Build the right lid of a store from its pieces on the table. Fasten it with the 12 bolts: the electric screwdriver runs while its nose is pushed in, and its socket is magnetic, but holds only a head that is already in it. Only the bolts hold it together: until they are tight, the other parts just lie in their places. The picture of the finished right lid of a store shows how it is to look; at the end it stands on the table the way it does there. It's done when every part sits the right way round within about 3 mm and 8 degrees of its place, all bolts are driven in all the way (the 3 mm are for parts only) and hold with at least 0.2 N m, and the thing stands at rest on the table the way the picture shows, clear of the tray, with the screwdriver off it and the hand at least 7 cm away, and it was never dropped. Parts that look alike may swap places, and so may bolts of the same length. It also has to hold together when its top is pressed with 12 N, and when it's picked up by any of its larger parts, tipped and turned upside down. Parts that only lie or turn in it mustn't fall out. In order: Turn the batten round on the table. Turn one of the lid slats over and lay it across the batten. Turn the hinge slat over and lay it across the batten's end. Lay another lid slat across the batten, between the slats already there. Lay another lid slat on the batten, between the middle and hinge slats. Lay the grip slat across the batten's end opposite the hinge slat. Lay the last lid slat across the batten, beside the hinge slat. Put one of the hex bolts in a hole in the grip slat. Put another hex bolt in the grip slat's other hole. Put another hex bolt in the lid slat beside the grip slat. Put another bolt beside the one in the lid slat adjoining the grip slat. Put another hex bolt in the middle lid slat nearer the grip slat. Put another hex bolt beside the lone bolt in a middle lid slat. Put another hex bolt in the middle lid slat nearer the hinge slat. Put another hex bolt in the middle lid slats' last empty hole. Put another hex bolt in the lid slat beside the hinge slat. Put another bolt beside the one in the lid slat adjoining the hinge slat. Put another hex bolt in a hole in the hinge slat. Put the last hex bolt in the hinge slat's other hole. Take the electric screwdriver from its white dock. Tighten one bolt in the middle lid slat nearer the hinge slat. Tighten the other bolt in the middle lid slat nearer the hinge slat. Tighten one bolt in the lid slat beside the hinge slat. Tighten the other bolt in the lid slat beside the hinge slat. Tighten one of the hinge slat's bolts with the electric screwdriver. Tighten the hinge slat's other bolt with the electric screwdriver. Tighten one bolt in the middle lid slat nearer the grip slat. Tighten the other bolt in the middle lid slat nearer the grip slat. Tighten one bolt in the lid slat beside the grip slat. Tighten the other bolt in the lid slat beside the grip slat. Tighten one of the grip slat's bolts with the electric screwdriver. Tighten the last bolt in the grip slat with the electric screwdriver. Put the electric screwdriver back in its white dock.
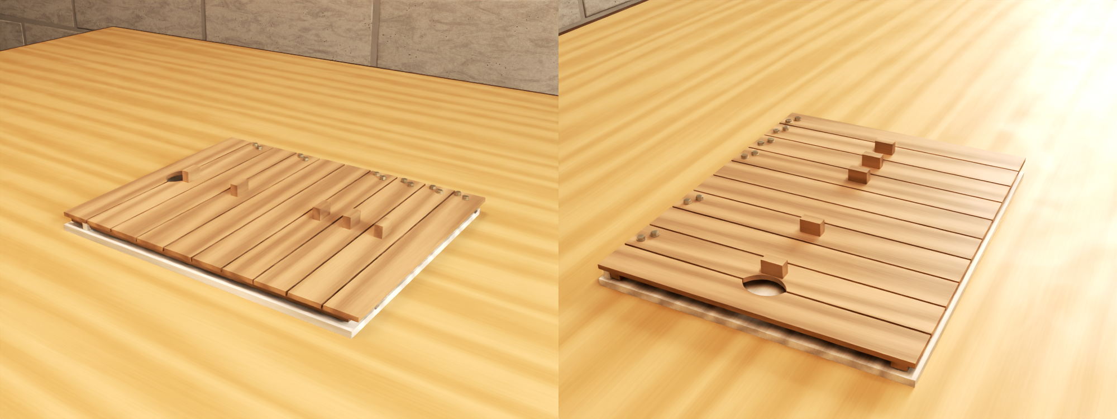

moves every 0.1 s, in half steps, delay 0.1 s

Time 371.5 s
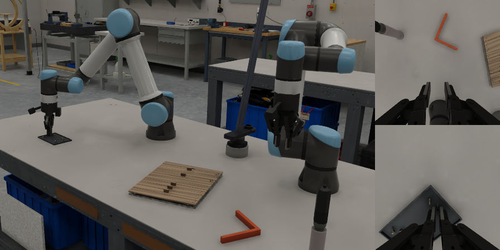C517 R340668758495600501492499600006 L578608569500600498425501566028

R516460486499498498500
R535460470495496495500
R553470454492494490500
R566480443491490487500
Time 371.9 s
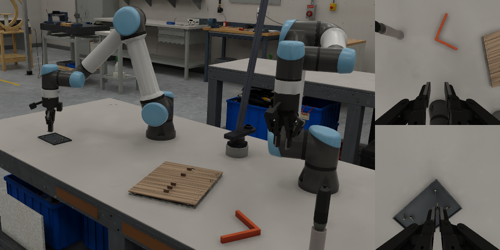C517 R344661754496600499490501599006 L578608569500600498425501566028

R577484435491490485500
R579486434489490485500
R580488432489490485500
R579490434490490483500
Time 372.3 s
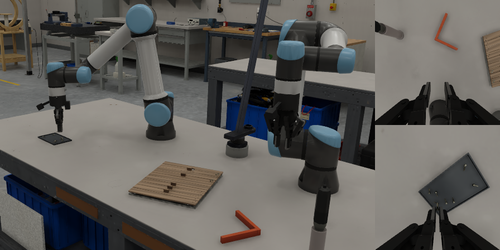C517 R360657741505600493483508598006 L578608569500600498425501566028

R581490436492490483500
R581490434492490483500
R580490432492490482500
R582492432495490480500
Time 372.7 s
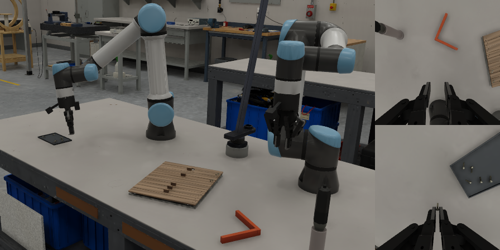C517 R379655725519597487477517596006 L578608569500600498425501566028

R584492433494490482500
R584492433494492482500
R584492431495492480500
R582494430497492481500
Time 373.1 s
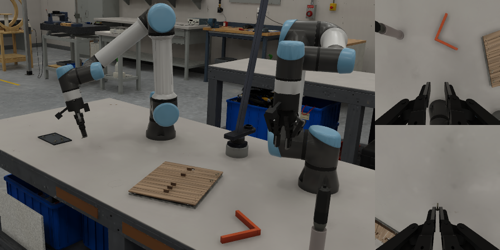C517 R397653710532594486473523593006 L578608569500600498425501566028

R581496434499492481500
R583496435501492482500
R581496434501492482500
R582496430501492482500
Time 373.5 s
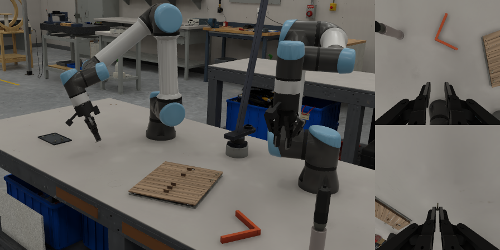C517 R413652697543590488470526592006 L578608569500600498425501566028

R580496432501492482500
R582494432501492480500
R581494436503494482500
R581498436505494483500
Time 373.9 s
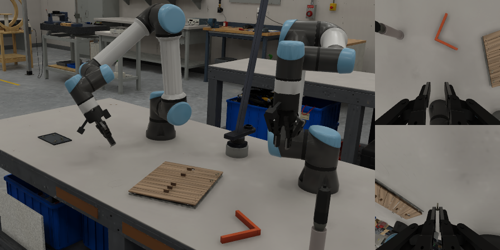C517 R432651681556582494468529590006 L578608569500600498425501566028

R583500435506492483500
R584500433507492481500
R580498430506494483500
R580500432506494483500
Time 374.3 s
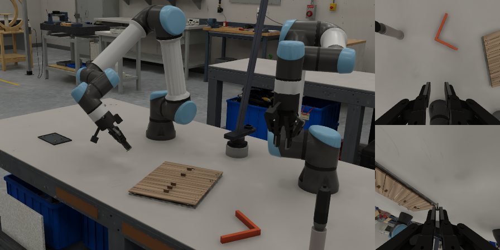C517 R448651668565576501466528590006 L578608569500600498425501566028

R582500432508494484500
R582502432510494484500
R582502430512494485500
R582502430512494485500
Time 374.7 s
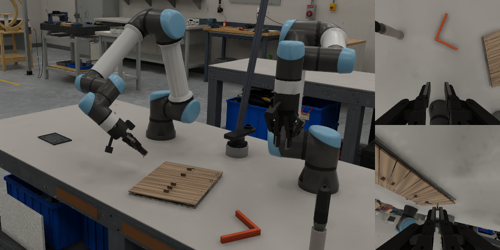C517 R466651654572568509464526590006 L578608569500600498425501566028

R580502432512494485500
R582504432512494485500
R580504432514494487500
R580506432513494489500
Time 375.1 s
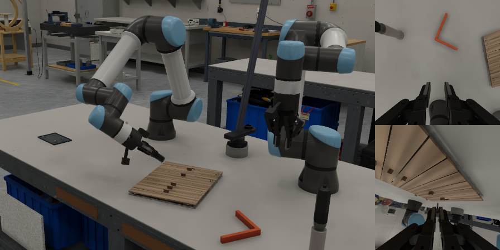C517 R486651637579558521461520590006 L578608569500600498425501566028

R579506434515494489500
R581508434517494490500
R579508434517494490500
R579508434517494490500
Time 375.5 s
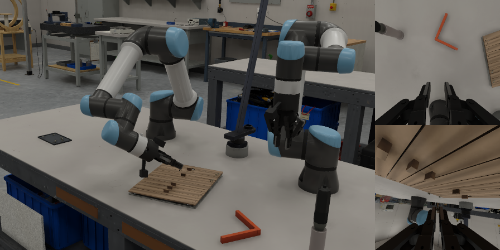C517 R503652623581550532457512590006 L578608569500600498425501566028

R577510435517494490500
R565516447515496491500
R547526461510496494500
R529530475505498495500
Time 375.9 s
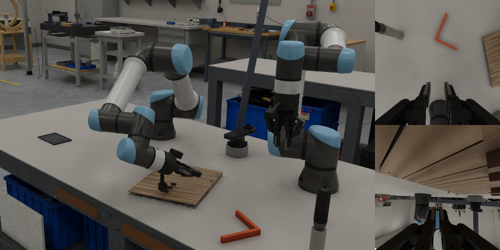C517 R517654611581542540454505589006 L578608569500600498425501566028

R513532489
R501526496
R499516498
hold
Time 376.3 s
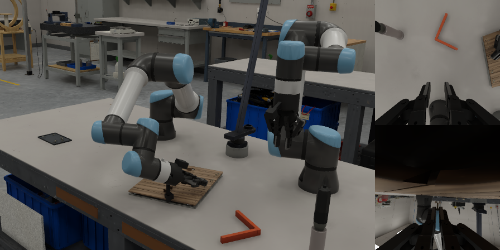C517 R521660608582539542453503588006 L578608569500600498425501566028

hold
R500500500
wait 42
R500502500
R500504500
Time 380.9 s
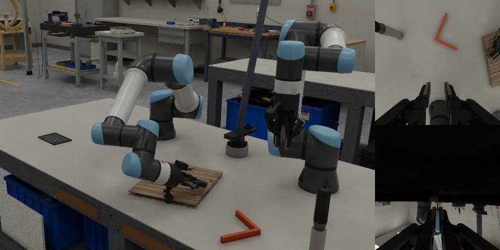C517 R521661608582539542453504588006 L578608569500600498425501566028

R500504500
R500504500
hold
R500502500
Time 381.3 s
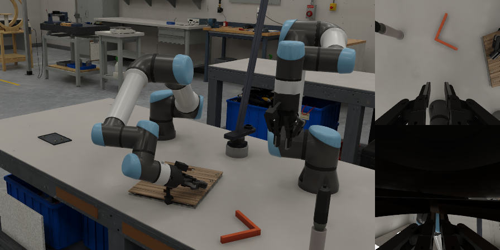C517 R521662608582539542453503588006 L578608569500600498425501566028

R500502500
hold
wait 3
R500502500
hold
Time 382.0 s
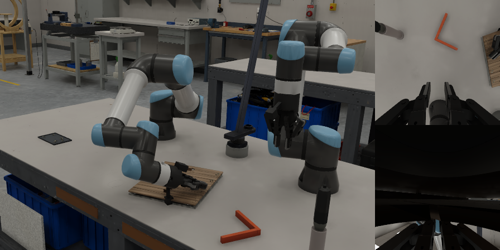C517 R521662608582539542453503588006 L578608569500600498425501566028

hold
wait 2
R502502501
hold
R499500502
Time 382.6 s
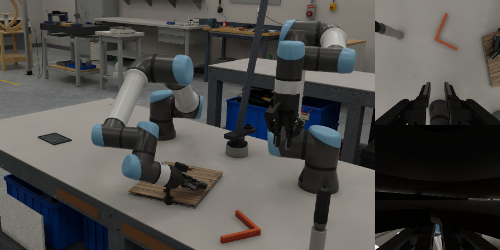C517 R521663608582539542453503588006 L578608569500600498425501566028

R500500500
hold
R500502500
hold
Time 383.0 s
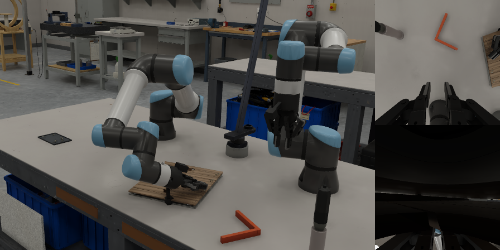C517 R521663608582539542453503588006 L578608569500600498425501566028

R498502499
hold
hold
hold
hold
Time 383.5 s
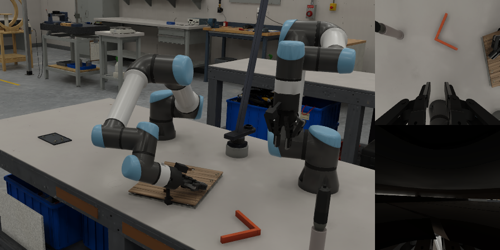C517 R521663608582539542453504588006 L578608569500600498425501566028

hold
hold
hold
hold
hold
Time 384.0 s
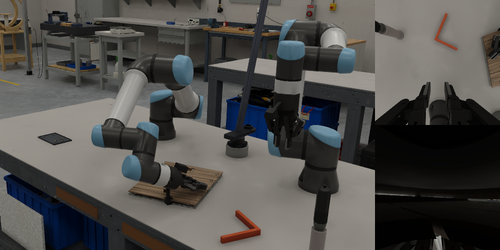C517 R521663608582539542453504588006 L578608569500600498425501566028

hold
hold
hold
R500502500
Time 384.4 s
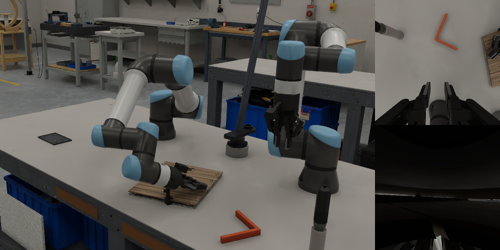C517 R521663608582539542453504588006 L578608569500600498425501566028

hold
hold
hold
hold
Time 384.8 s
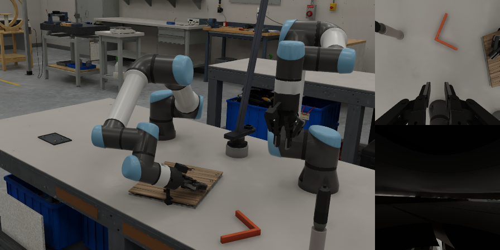C517 R521663608582539542453504588006 L578608569500600498425501566028

R500502500
hold
hold
hold
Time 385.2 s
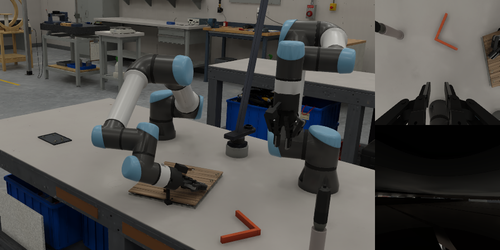C517 R521664608582539542453504588006 L578608569500600498425501566028

hold
hold
hold
hold
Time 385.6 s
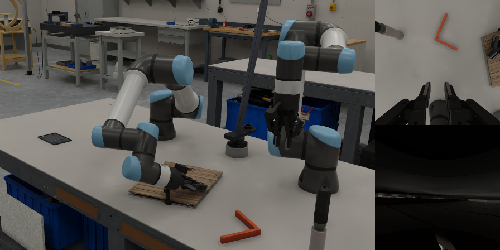C517 R521664608582539542453504588006 L578608569500600498425501566028

hold
hold
R500500500500500500515
R500500500500500500508
hold
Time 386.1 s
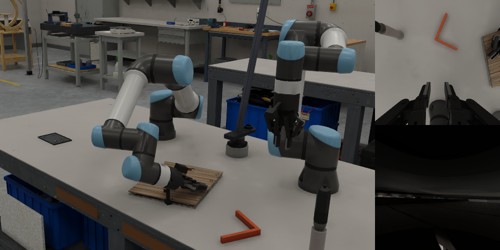C517 R521664608582539542453504588022 L578608569500600498425501566028

hold
R500498500
R500492500
R500484500
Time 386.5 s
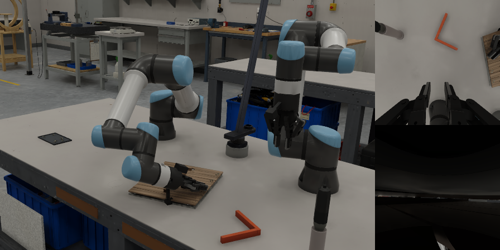C517 R521663608582539542453503588014 L578608569500600498425501566028

R498468501
R492456506501502502496
R477452519500506506500
R460460535502508509500
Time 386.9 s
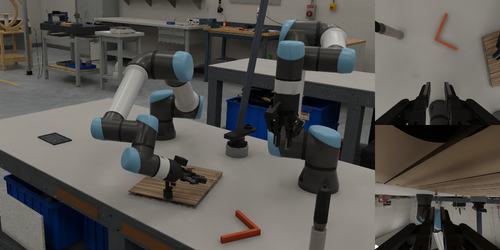C517 R519656609582540541454503589010 L578608569500600498425501566028

R441474551501512511500
R433488561501516513500
R425492565502516515500
R425492565502516515500
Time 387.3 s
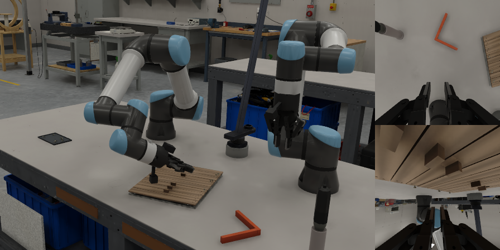C517 R504651622582548532465497594010 L578608569500600498425501566028

R425494565502516517500
R425496565502516517500
R423496567504518517500
R423498567504518516500
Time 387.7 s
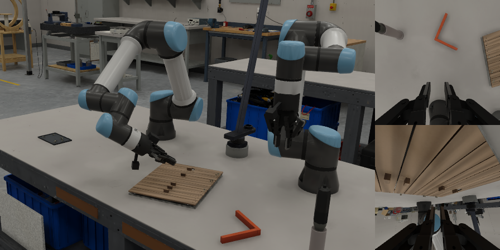C517 R488650637580556522479492597010 L578608569500600498425501566028

R423496565504518516500
R423498565506518518500
R423498567506520518500
R425500565506520516500
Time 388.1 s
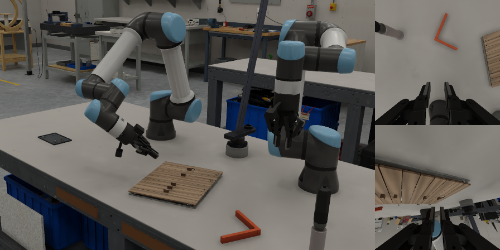C517 R473650650576564513493488599010 L578608569500600498425501566028

R425500565506520516500
R425500565508520517500
R423500565508520518500
R423500565508520517500
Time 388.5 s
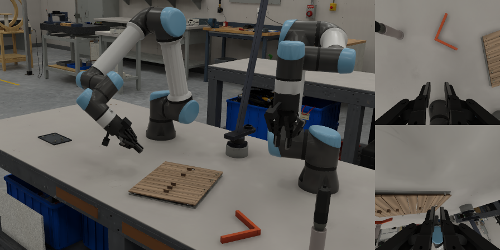C517 R455650666568573503513483598010 L578608569500600498425501566028

R423500565508522517500
R424500563508522517500
R421500564508522517500
R421502564510522517500
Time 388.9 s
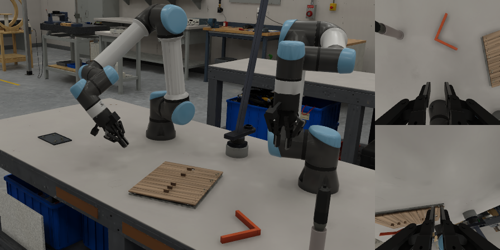C517 R440650679561579497530481594010 L578608569500600498425501566028

R423504567511524515500
R423504565511524515500
R423504565511524515500
R421504566512526516500
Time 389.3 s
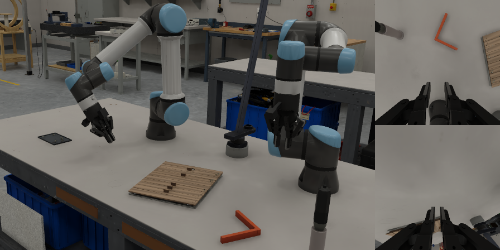C517 R424651693551586492549479585010 L578608569500600498425501566028

R420502568512526516500
R420504568511526515500
R418504568511526515500
R421506566512526516500
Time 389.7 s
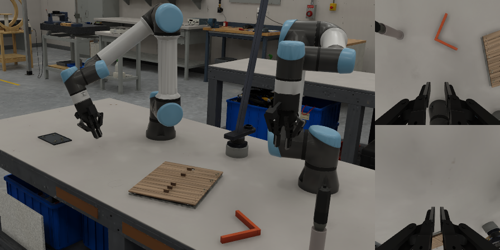C517 R407652708540591489567479571010 L578608569500600498425501566028

R423506565512528516500
R421506566512530516500
R421506566513528514500
R420506568513528514500
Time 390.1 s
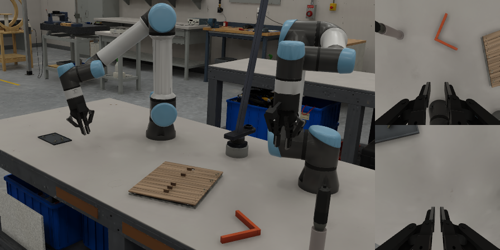C517 R388653725527596490584482551010 L578608569500600498425501566028

R420508568513530514500
R418508568513530514500
R418510568513530514500
R418510568513530514500
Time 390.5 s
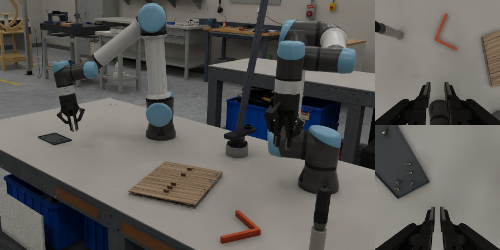C517 R374654738517598493594486532010 L578608569500600498425501566028

R418510568513530514500
R418512568513530514500
R420512568515532514500
R425512565513530512500
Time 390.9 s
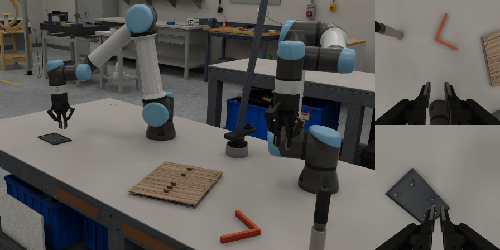C517 R355657755506600500600494505010 L578608569500600498425501566028

R435514553512524511500
R451520539508518508500
R472518522505512505500
R485514509
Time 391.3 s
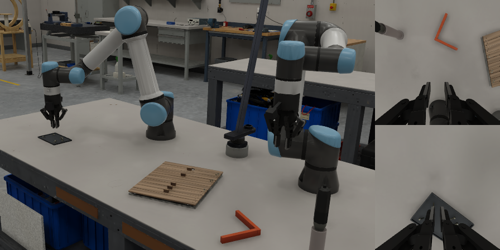C517 R345661764501600506599499490010 L578608569500600498425501566028

R494506500
hold
R498500499
hold
hold
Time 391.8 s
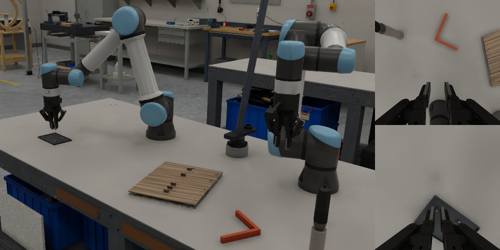C517 R344661764501600506599500489010 L578608569500600498425501566028

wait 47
R501502498
R498510491502502501500
R498518483502504501500
R497524479500504500500
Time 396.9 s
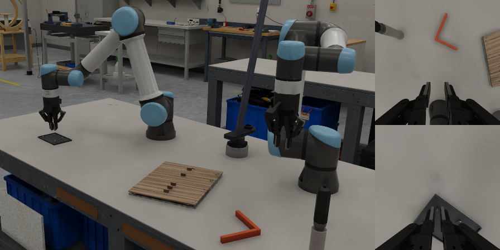C517 R344663763500600507599500489010 L578608569500600498425501566028

R497526479499504502500
R497522487
R499514496
R500510500
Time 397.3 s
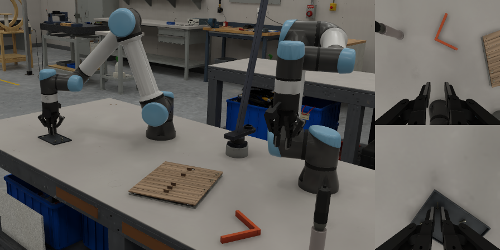C517 R343668759500600507599501486010 L578608569500600498425501566028

hold
R500502500
hold
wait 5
R500502500500500500490
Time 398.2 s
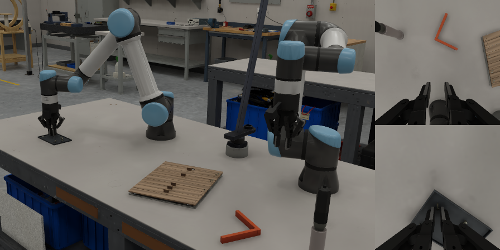C517 R343669759500600507599501486010 L578608569500600498425501566028

hold
hold
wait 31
R502492501
R502482499
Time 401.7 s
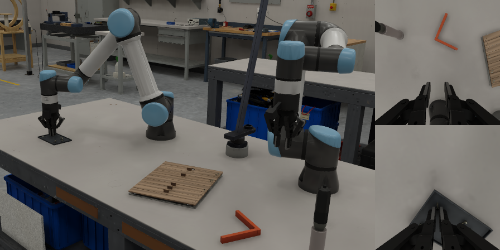C517 R343669759500600507599501486006 L578608569500600498425501566028

R508466492499496498500
R522458481497492495500
R541460463493484494500
R560472445490476489500
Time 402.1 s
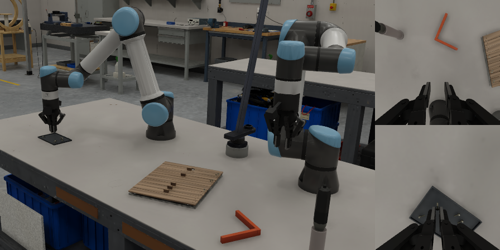C517 R345662757501600506599500489006 L578608569500600498425501566028

R570480436489470487500
R575484433489468487500
R578490431487468486500
R580488432488466484500
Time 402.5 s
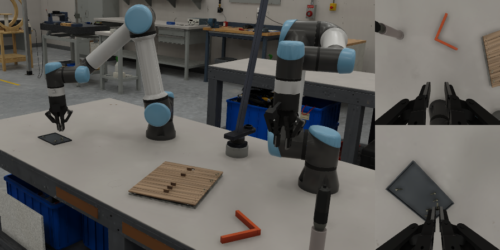C517 R360657744508600499599492510006 L578608569500600498425501566028

R580488432488468484500
R578488431488470484500
R580490432488470484500
R582490430488468484500
